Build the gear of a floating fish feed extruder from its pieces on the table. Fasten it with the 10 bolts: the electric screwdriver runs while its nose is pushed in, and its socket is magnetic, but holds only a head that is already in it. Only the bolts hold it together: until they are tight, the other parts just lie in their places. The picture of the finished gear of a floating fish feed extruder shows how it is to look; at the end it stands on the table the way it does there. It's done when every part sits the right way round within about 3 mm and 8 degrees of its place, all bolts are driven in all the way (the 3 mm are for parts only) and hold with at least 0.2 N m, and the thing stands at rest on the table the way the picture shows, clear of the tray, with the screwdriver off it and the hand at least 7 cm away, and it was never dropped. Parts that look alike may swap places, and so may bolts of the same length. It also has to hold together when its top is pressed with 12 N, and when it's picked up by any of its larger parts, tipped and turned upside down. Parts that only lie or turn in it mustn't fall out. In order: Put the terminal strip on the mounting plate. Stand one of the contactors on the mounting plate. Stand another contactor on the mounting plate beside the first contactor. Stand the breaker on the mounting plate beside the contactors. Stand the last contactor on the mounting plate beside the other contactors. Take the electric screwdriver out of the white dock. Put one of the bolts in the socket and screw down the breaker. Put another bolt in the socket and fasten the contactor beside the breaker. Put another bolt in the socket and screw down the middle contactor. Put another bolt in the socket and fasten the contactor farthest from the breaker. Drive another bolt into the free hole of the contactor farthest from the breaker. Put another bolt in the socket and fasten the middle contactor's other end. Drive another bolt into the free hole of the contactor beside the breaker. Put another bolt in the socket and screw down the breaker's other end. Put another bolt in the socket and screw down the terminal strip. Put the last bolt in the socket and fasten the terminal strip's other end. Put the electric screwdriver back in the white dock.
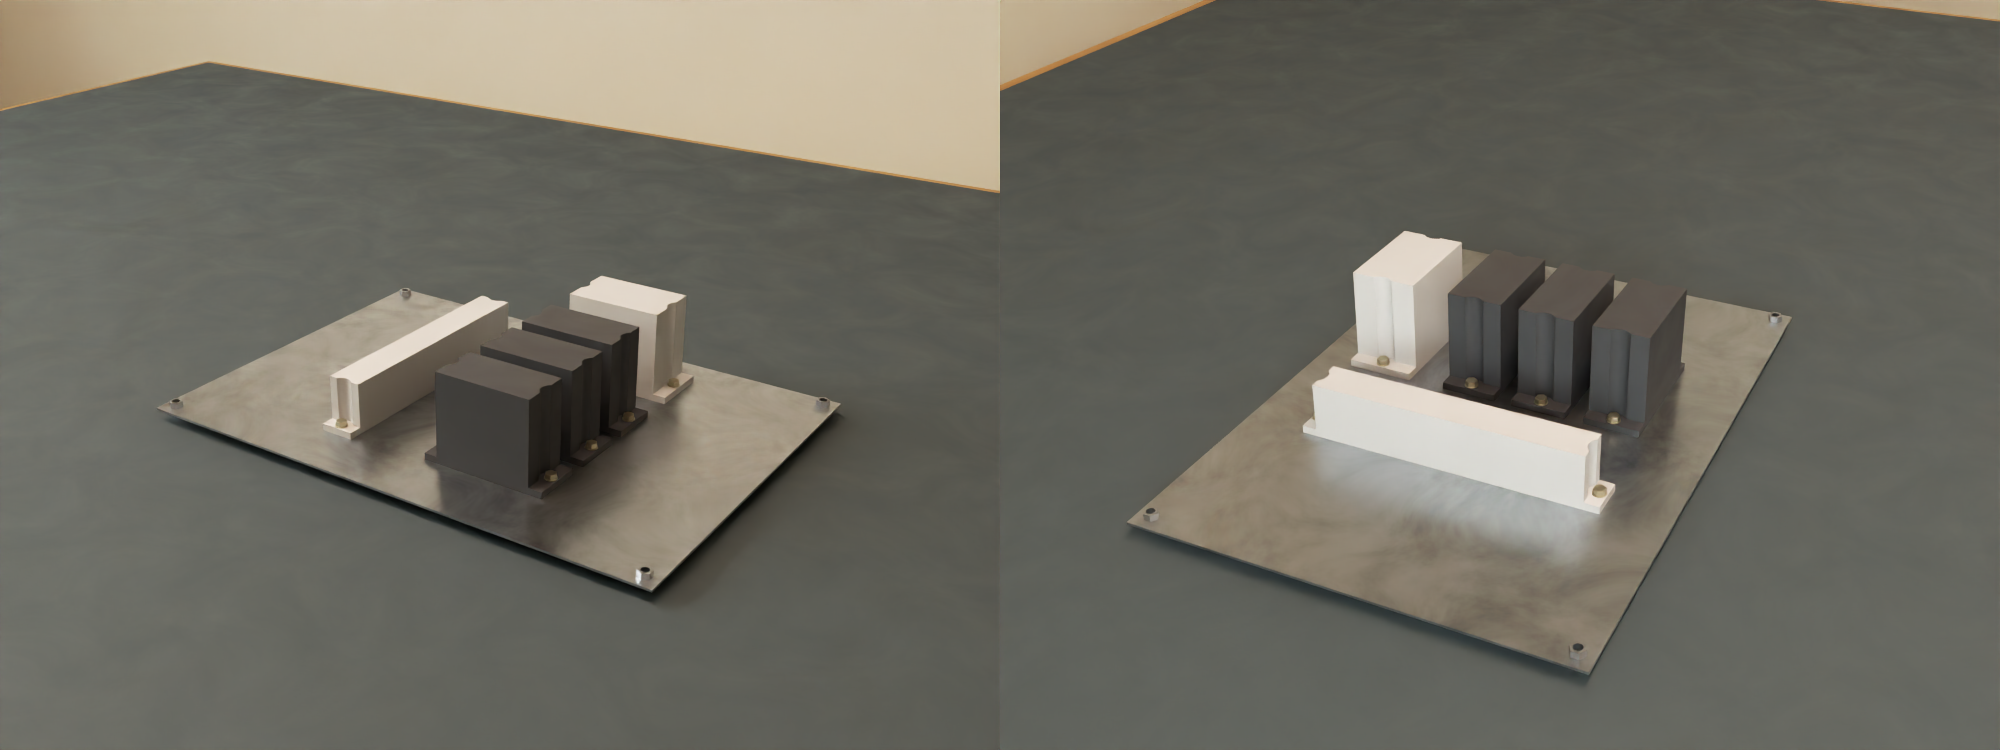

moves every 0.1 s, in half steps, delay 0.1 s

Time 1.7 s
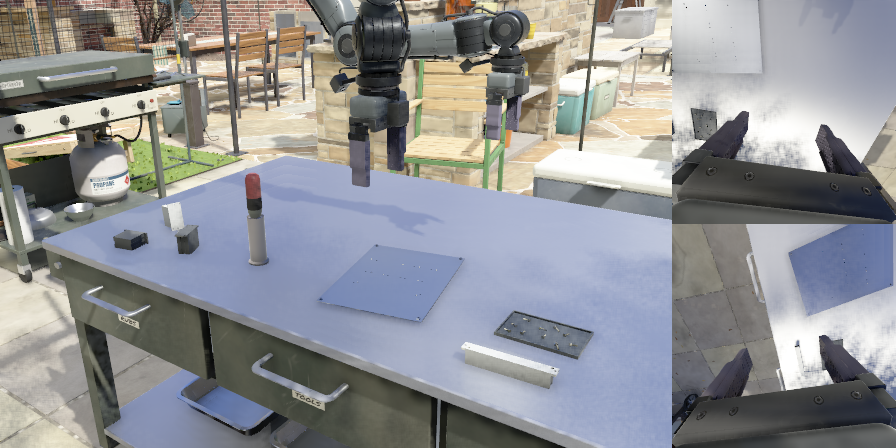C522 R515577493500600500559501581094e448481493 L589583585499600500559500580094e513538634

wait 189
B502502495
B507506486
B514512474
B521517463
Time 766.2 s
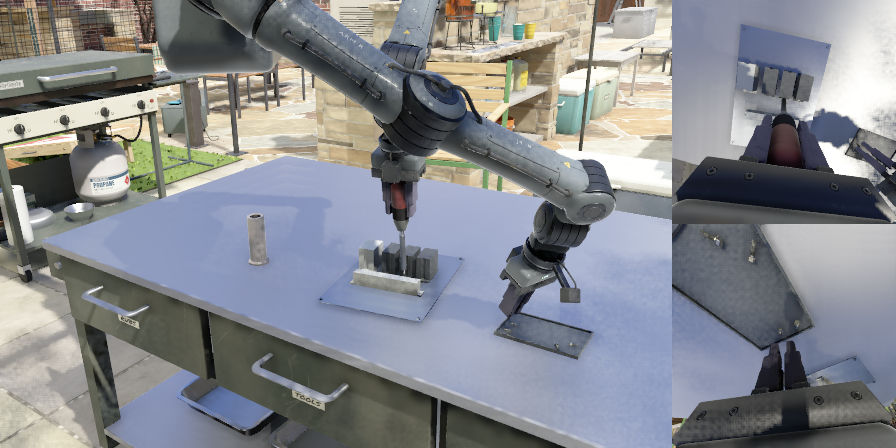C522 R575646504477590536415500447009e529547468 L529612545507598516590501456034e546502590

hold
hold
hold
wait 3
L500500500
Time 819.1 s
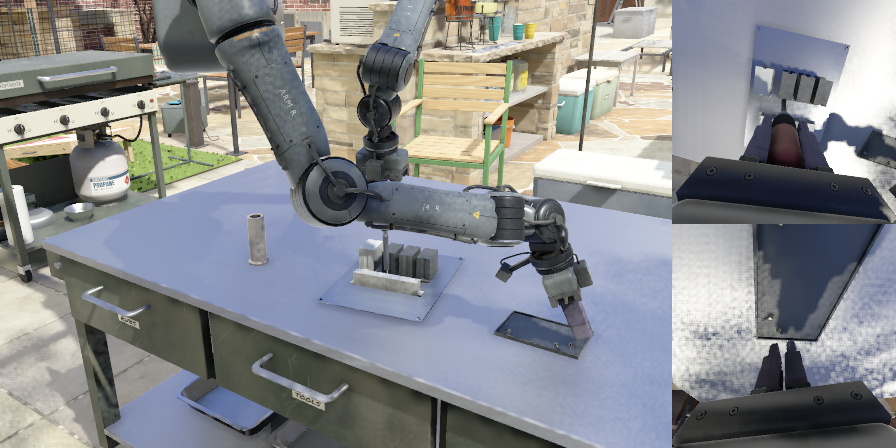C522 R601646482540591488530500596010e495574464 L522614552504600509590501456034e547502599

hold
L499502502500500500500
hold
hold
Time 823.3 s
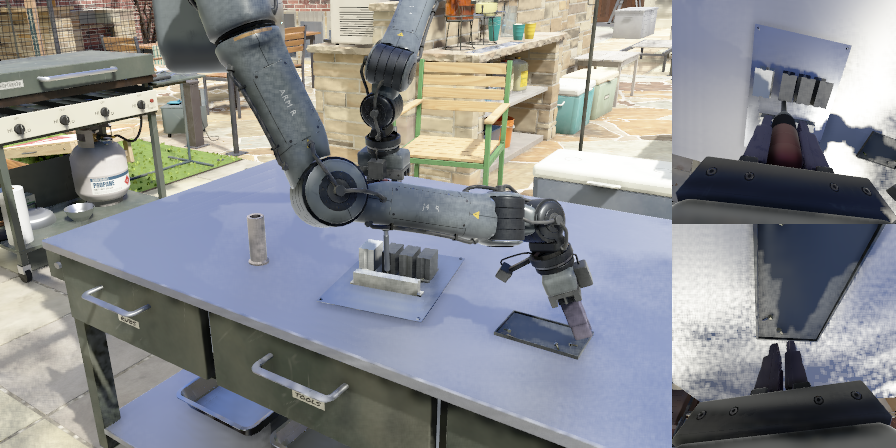C522 R601646482540591488530500596010e495574464 L522615553504600508590500456034e548502600

hold
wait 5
R500502500500502500500 L500500500
R498506499500510500500 L501502502
R498510499500518500500 L503504505499500502500
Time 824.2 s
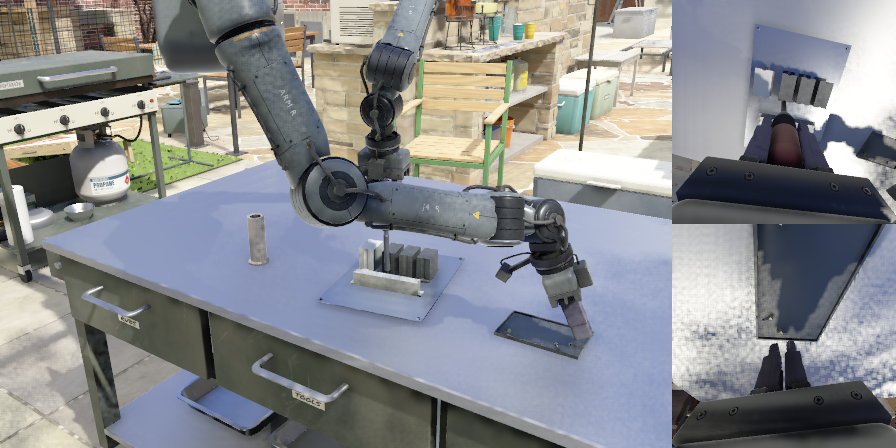C522 R601647482540591487531500595010e495574465 L522615553504600508590500456034e548502600

R498514499500520500500 L501504504
R499514498500516500500 L501504502
R499514496500510500500 L500504500
R501514498500504500497 L500506500
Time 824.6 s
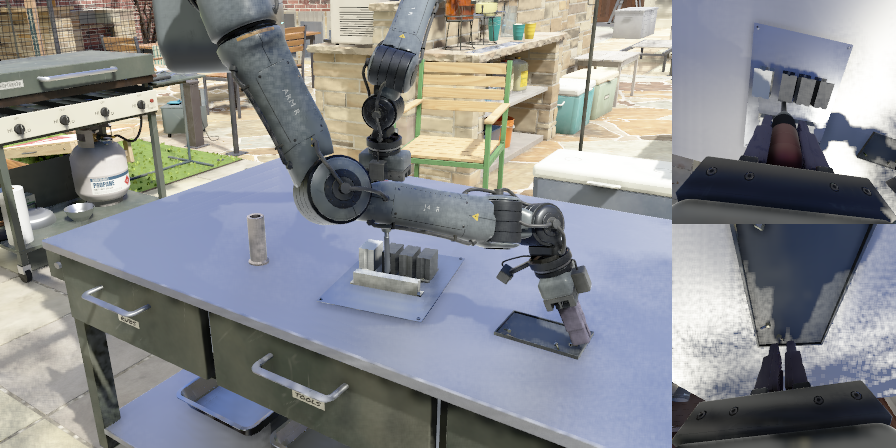C522 R601649481538591482543500590010e497574467 L523616553503600507590501456034e548503601

hold
L499504502
hold
hold
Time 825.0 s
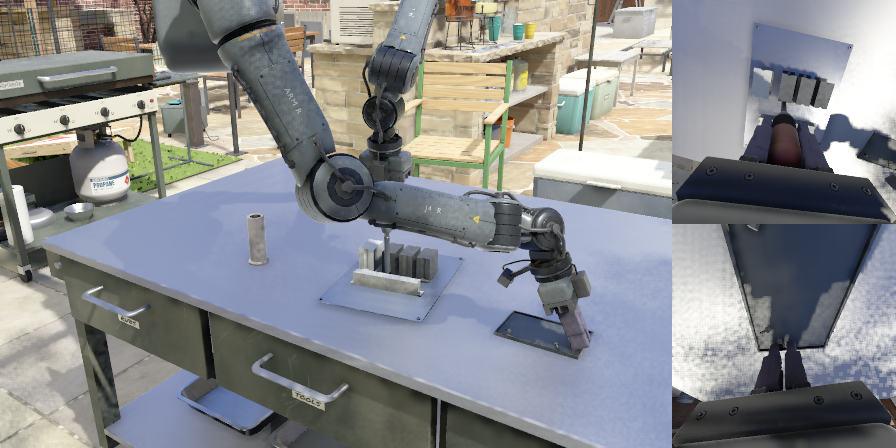C522 R601651481538591482544500590005e497574467 L523616553503600507590501456034e548503601

hold
hold
hold
L499506502
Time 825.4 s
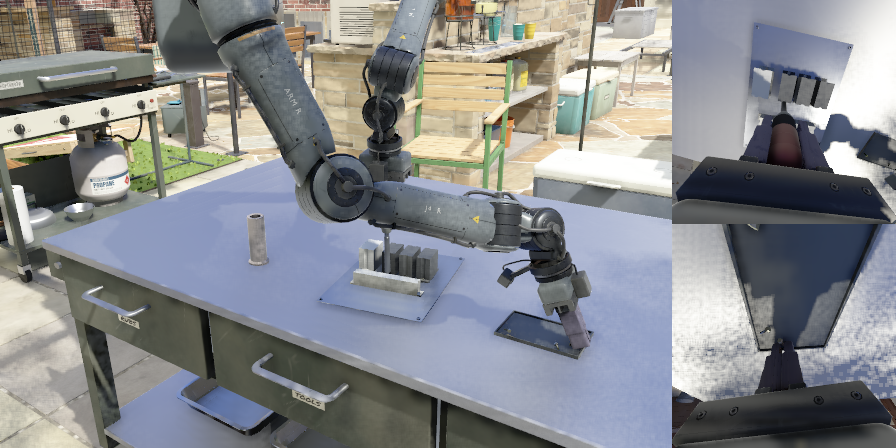C522 R601651481538591482544500590004e497574467 L523616553503600507590501456034e548503601

hold
R498502501
R495502503502500507500
R493502504507500514500
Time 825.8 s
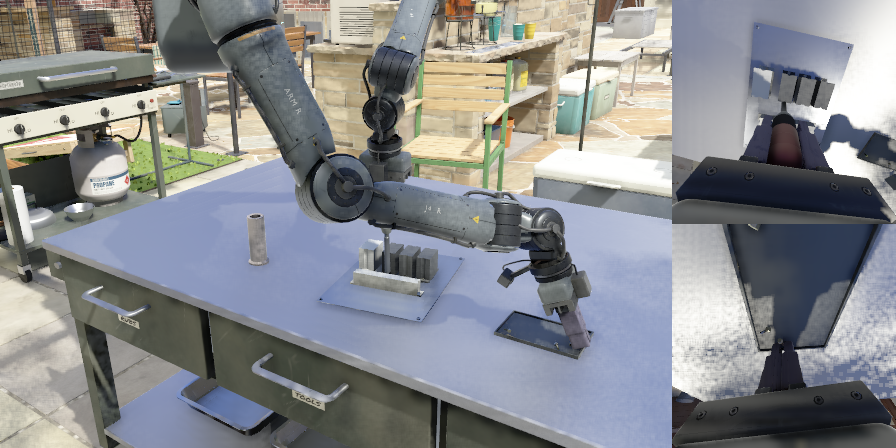C522 R600651481537591482544500590004e497574468 L523616553503600507590501456034e548503601

R492504506508498517500
R490504506508498519500
R488504505509500519500
R488502507509502519500 L499504502
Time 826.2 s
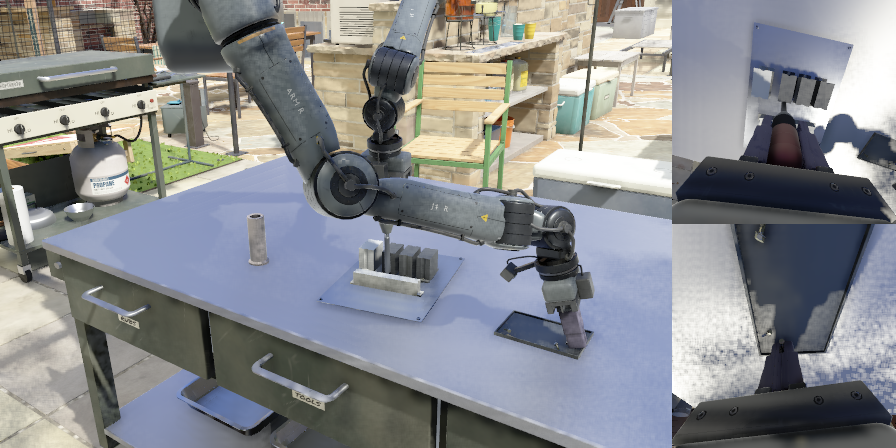C522 R599652482525596488544500590004e501573472 L523616553503600508590501456034e548503601

R488502505508500517500
R492500506507500514500
hold
R499500502501500502500 L499506502
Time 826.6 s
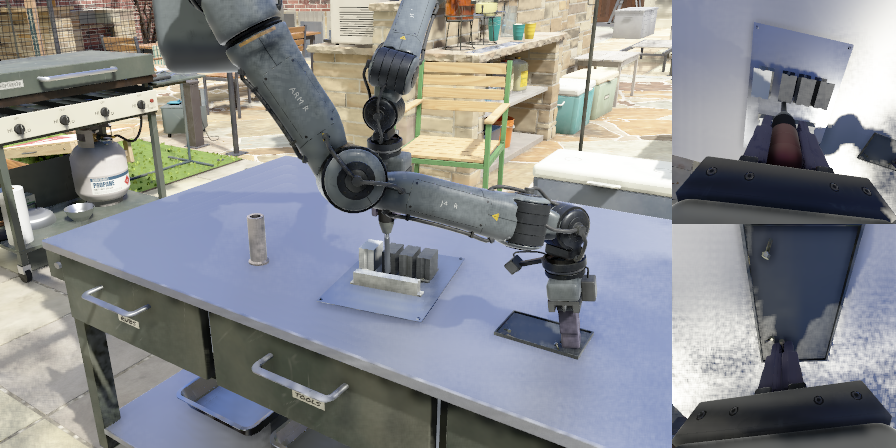C522 R597652483514599493544500590004e504571475 L523616553503600507590501456034e548503601

R500504500502500507500
R502504499506500510500
R502504499506500510500
R501504498504500509495
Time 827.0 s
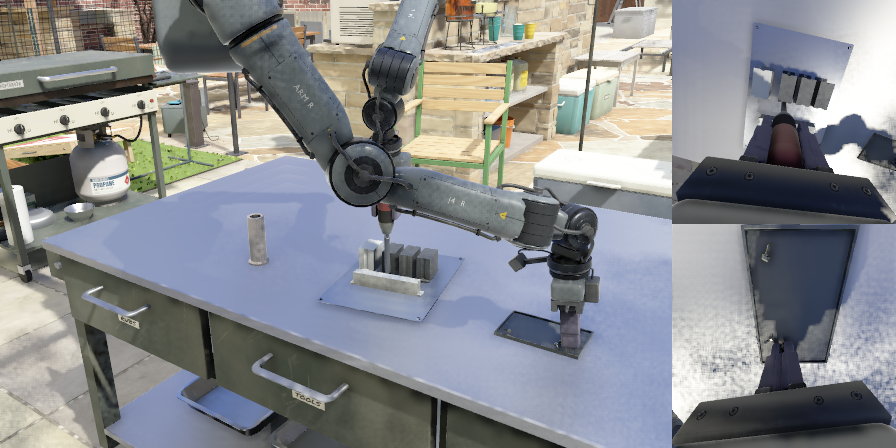C522 R597652483508600496544500590004e509569476 L523617553503600507590501456034e548503601

R501504498502500507500
L500506500
hold
hold
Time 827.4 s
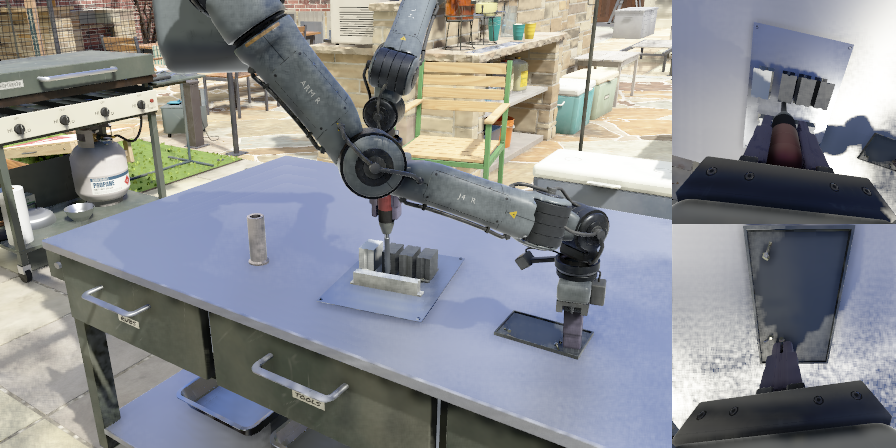C522 R597652483504600498544500590002e511567477 L523617553503600508590501456034e548503601

hold
L499506502
hold
R498500501 L499504502
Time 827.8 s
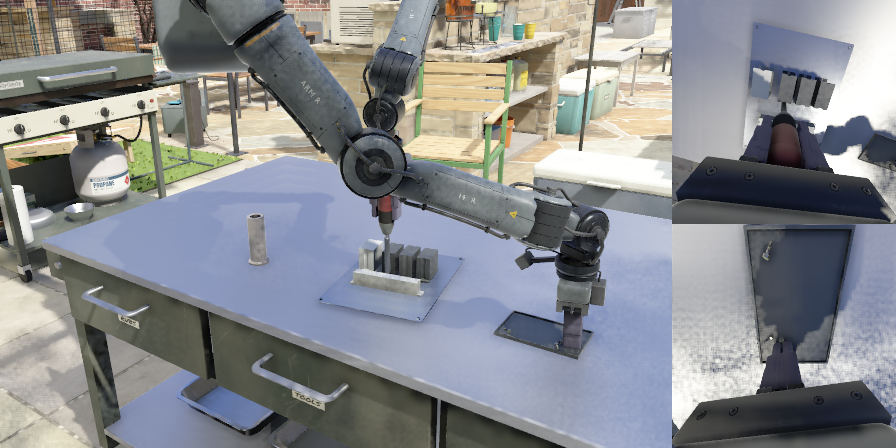C522 R597652483504600498544500590001e511567477 L523617553503600508590501456034e548504601

R498488501
R500474500
R501470498 L499506502
R501470498
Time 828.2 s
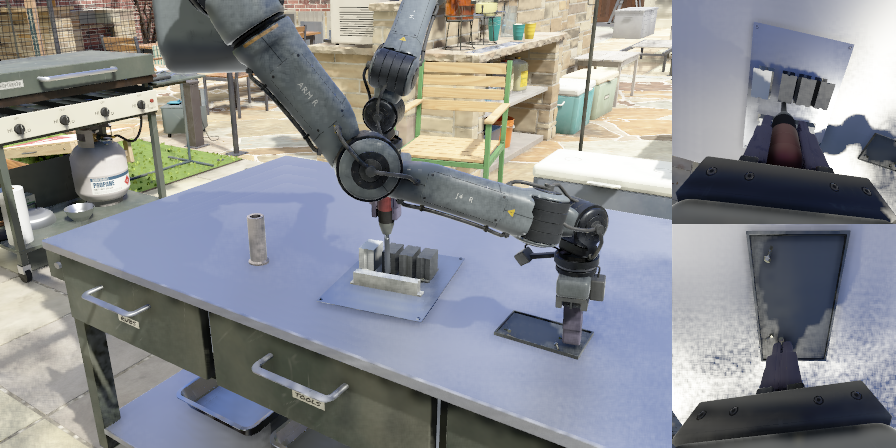C522 R597649483505600498544500590001e509568477 L523617553503600507590501456034e548504601

R500468500500498500500
R498470499501496498500
R498482499
R500494500500498500500
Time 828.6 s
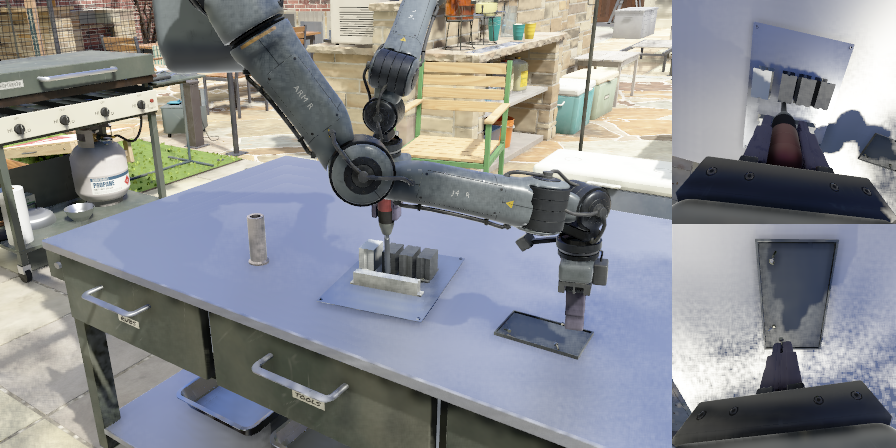C522 R597642483506600498542499591001e506570477 L523617553503600507590501456034e548504601

hold
hold
hold
hold
